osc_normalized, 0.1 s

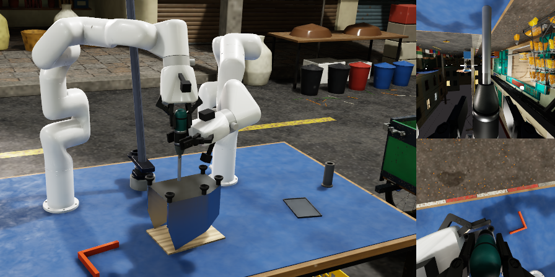R 509 -62 441, 38 -5 -92, -17 -99 -1, 34. L 509 -62 383, 17 -97 -17, 98 17 0, 58. Camera 1766 -600 882, -84 42 -34, 43 90 5

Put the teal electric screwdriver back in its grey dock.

[0.000, 0.000, 0.000, 0.000, 0.000, 0.000, 1.00, 0.001, 0.000, 0.000, 0.000, 0.000, -0.012, 0.59]
